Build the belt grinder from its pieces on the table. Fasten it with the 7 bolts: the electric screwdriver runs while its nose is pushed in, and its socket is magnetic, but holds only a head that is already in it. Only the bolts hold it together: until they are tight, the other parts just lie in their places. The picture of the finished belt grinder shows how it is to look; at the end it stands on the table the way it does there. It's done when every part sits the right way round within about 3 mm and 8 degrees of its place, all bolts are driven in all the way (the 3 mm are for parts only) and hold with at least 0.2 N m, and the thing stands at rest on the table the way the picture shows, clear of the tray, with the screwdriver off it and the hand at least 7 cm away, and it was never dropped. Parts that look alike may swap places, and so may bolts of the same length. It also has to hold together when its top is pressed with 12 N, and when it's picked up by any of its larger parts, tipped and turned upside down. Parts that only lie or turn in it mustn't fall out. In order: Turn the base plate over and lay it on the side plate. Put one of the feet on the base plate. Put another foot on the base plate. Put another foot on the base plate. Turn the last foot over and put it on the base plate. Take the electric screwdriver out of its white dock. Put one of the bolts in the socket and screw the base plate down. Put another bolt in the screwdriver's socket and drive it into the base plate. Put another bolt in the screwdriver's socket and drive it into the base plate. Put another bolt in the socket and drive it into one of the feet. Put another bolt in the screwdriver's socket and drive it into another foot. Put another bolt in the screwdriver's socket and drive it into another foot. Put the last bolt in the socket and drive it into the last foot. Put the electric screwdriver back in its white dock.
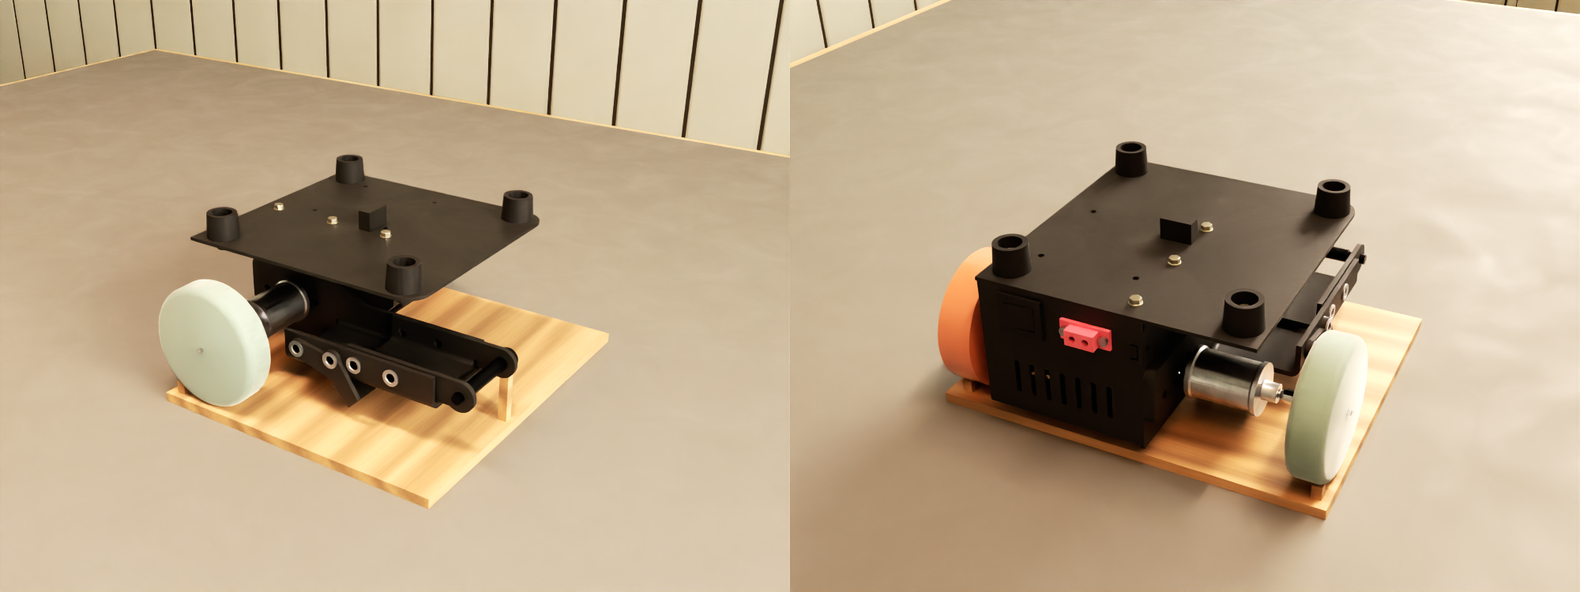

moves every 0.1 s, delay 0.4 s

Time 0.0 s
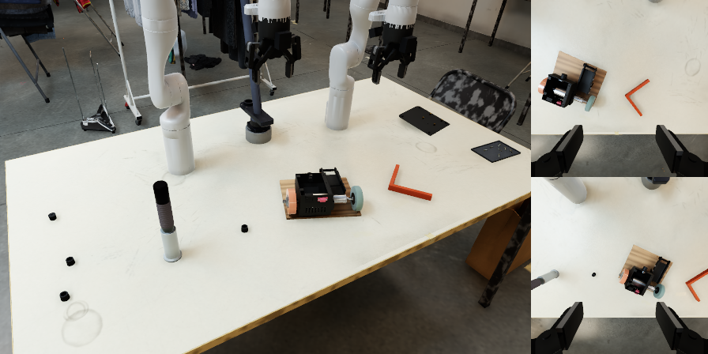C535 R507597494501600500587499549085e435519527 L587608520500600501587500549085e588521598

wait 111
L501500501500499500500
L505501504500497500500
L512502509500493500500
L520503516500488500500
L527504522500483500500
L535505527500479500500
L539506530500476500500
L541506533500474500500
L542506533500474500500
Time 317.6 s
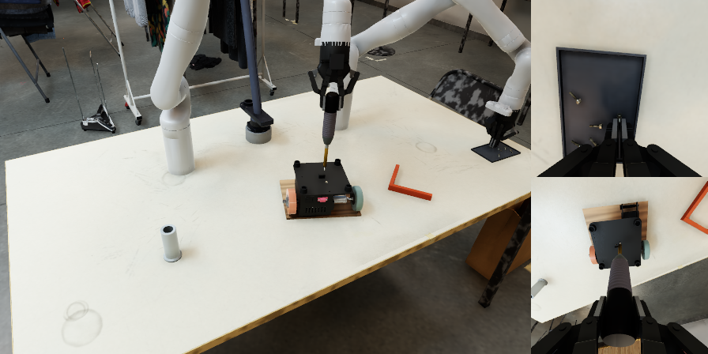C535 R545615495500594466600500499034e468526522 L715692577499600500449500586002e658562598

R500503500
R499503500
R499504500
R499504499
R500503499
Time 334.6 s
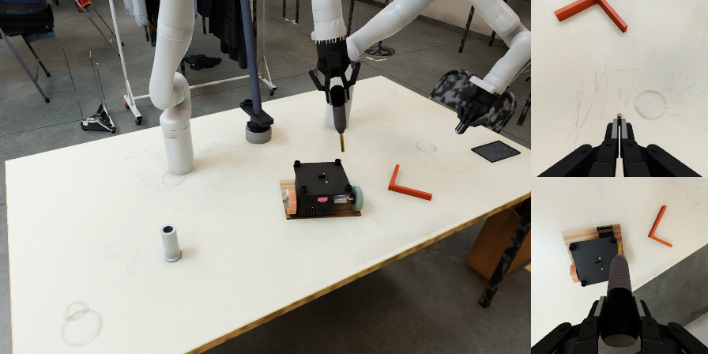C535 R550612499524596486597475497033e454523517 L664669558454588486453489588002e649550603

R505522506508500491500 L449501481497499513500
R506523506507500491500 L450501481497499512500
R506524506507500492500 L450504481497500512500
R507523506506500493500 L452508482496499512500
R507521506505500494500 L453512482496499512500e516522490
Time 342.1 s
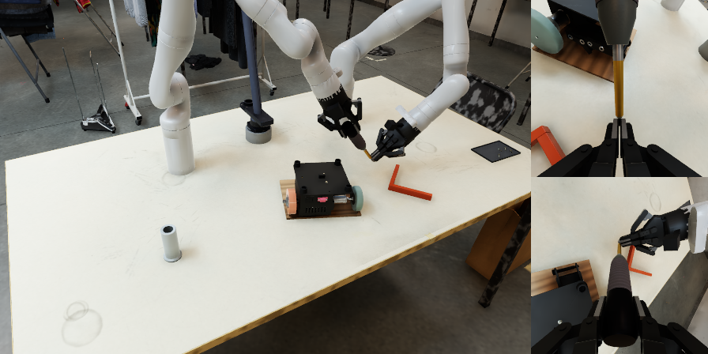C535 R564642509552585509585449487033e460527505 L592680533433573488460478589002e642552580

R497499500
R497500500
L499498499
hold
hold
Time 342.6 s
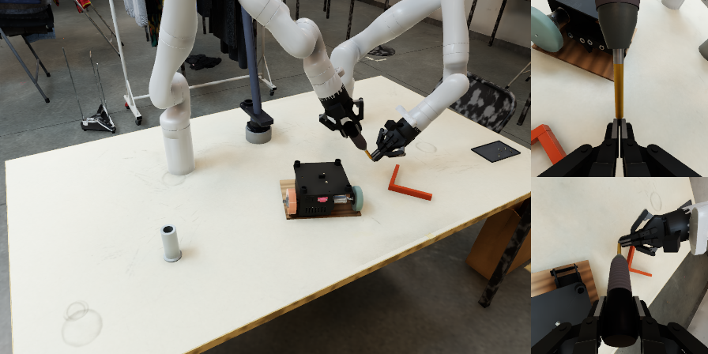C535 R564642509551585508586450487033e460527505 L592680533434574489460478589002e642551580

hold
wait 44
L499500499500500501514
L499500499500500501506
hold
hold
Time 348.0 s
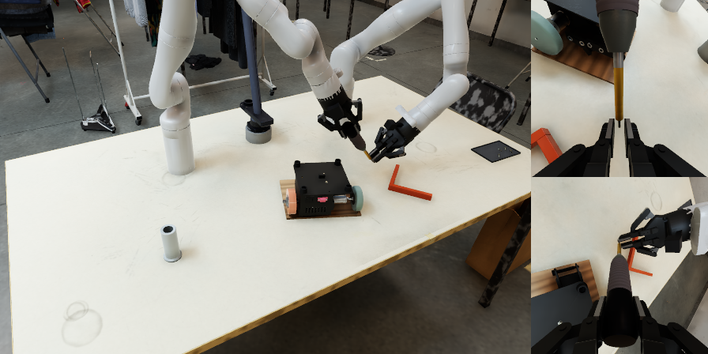C535 R564642510552585508585449488033e460527505 L592680533433573489460477589012e642552580

R496493496 L509492503500497498500
R494488494499500500500 L514490506501493496500e486482512
R493483492499500502500 L520489507502487493500
R493479489497500503500 L524488509504480490500
R493479487496500505500 L527491512506474487500
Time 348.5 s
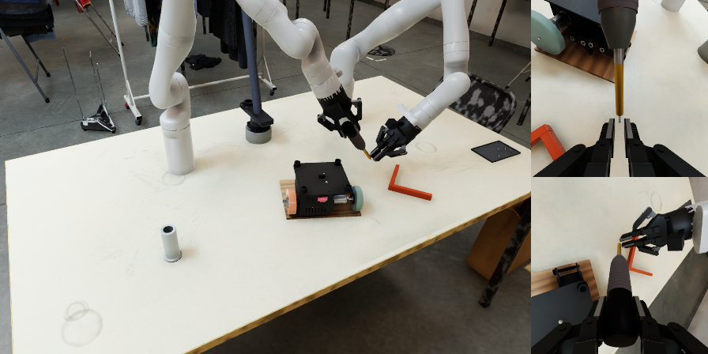C535 R563641509552585508585450488033e460527505 L593678533434574488459478589012e642551581

R494477487495500505500 L527493512507471486500
R495476486495500506500 L526494512507470487500
R495477486495500506500 L524494511507471489500
R495478487495501506500 L522495510507473491500
R495478487495501505500 L520495508507475492500
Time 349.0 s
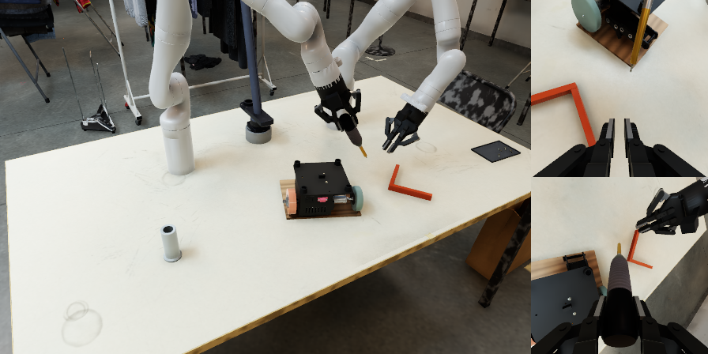C535 R559632504546589504588454490033e455525509 L605673538453585474430482569012e629537591

R496480489495500505500 L518496507507478493500
R496481488495500505500 L517496506506480494500e471492492
R497483489495500505500 L515497506506482496500
R496483489495500505500 L514497505505482497500
R495485489495500506500 L515497504505483497500
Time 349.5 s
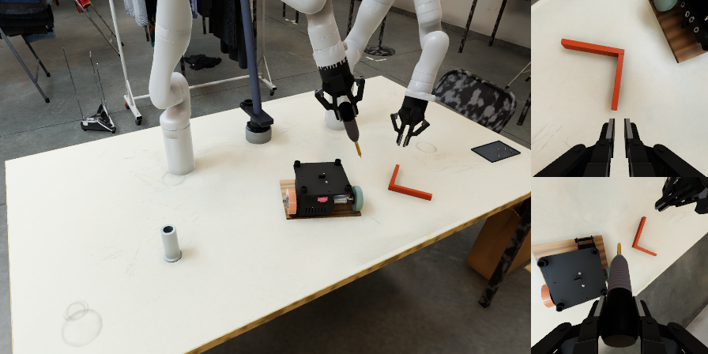C535 R556621497536593496593464494033e454524513 L617671542483594469403490524012e610526596

R495487488495500506500 L514498504505483497500
R495491488495500506500 L515497503505483498500
R495494488495500505500 L515498504505482499500
R494496487495500505500 L517498505505481499500
R494497487495500506500 L517498505505480500503
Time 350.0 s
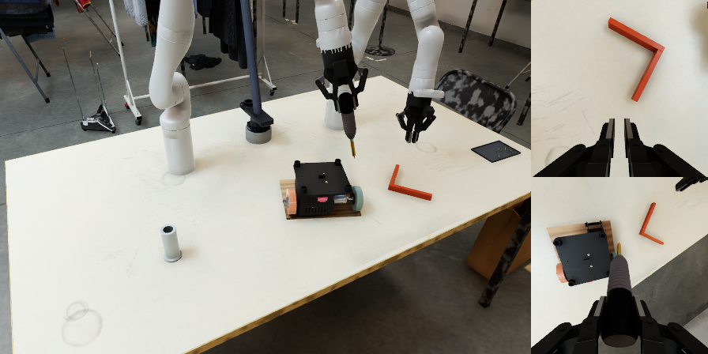C535 R554612491526596487596473497033e457524514 L625669545498597475401496491012e598524593

R494498487495500506500 L518498506505479500500
R495498486494501506500 L520498506505477500500
R494498486494500506500 L522499506504474501495
R494499486495500506500 L525500506504471502500
R494501486495500506500 L527502506503468502500
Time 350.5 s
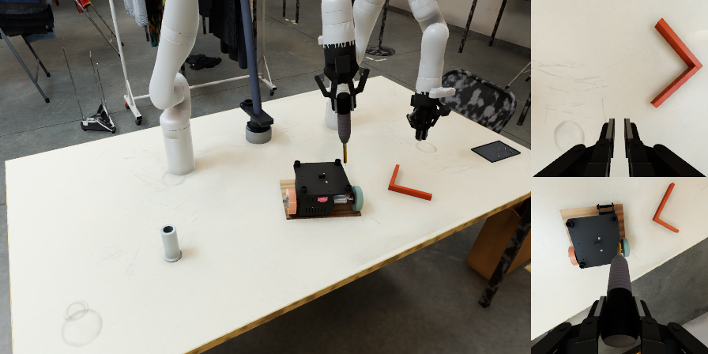C535 R551610484514596478599485499033e463526513 L635668548507599485412499453015e593524587

R496503488495500505500 L529505506502466502500
R496506491496500504500 L530506506501464501500
R497507493497500503500 L531506507501464501500
R498507497 L532506506500464501500
R499507499 L533507506500463501500
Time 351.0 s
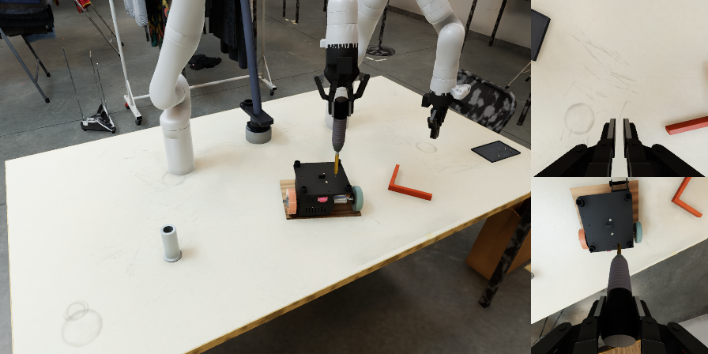C535 R548611477504595468600496500033e468528512 L648668551509599495448500414010e595528576

R500503500 L532507506500463501500e516522471
R500500500500500501500 L532507506500464501500
L533507507500464501500
L534506508500463501500
L533506508499464501500
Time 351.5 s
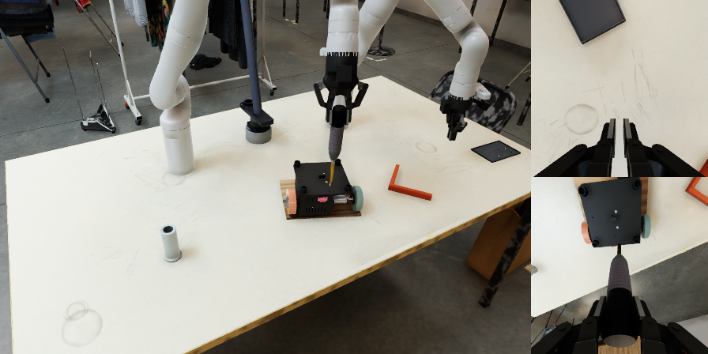C535 R547614475501594466600498500033e469529512 L663671554508600501506501400010e600535565

R500499500 L532506508499466501500
L531506508499467501500
L531506507499467500500
L531506509499467500500
L530506509499469500500
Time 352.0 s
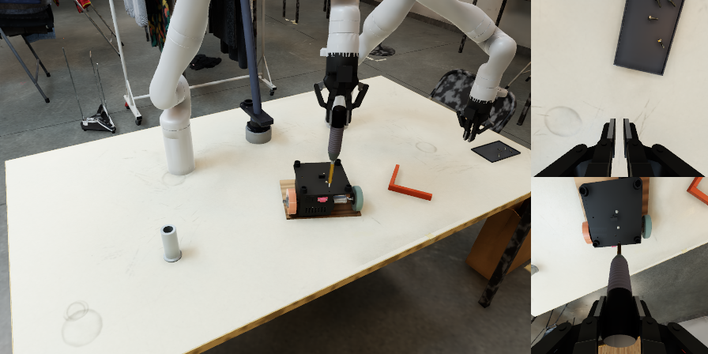C535 R547614475501594466600499500033e470529512 L680674557504600505566501425010e611548553

L529505509498470500500
L529505508498470500500
L530505509499470500500
L529505509499471500500e525525501
L528505509499472500500
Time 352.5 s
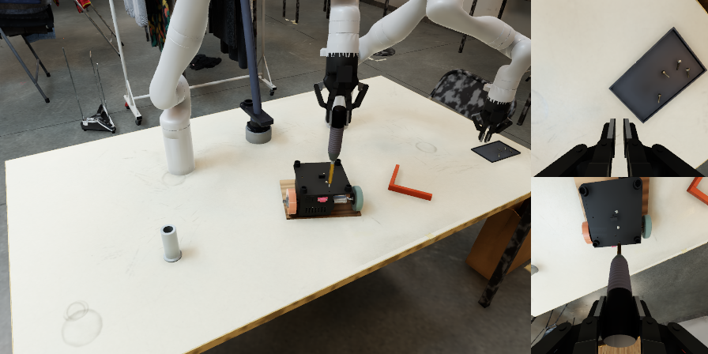C535 R547614475501594466600499500033e470529512 L696677561501600505597500475010e624560548

L527507510499472500500
L525508508498474499500
L521509507499478499500
L515509505499484499500
L509509502499491500500
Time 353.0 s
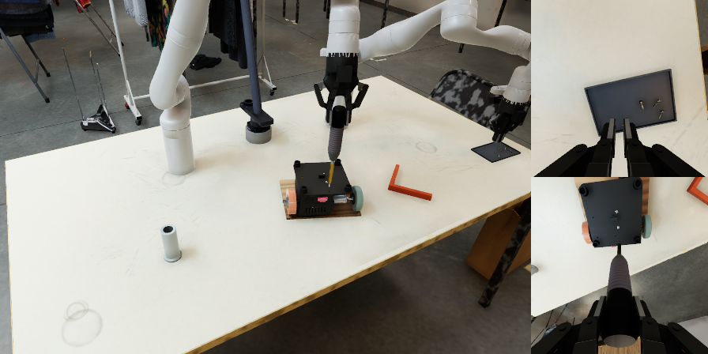C535 R547614475501594466600499500033e470529512 L712680566499600503594500533010e640575550

L504507502500496500500
L501503500
L500501499500500499500
hold
hold
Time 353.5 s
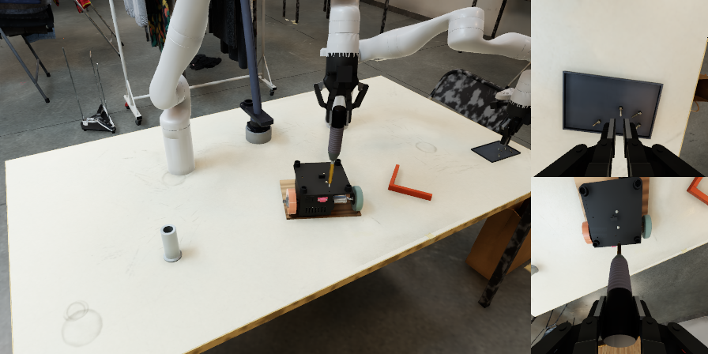C535 R547614475501594466600499500033e470529512 L719684569498600501583500556010e646581552

L500499500
hold
hold
hold
hold
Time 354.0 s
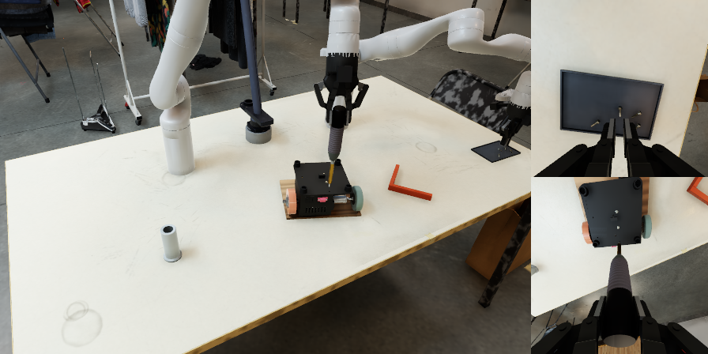C535 R547614475501594466600499500033e470529512 L719685569499600502583500556010e646581552

hold
hold
hold
hold
hold
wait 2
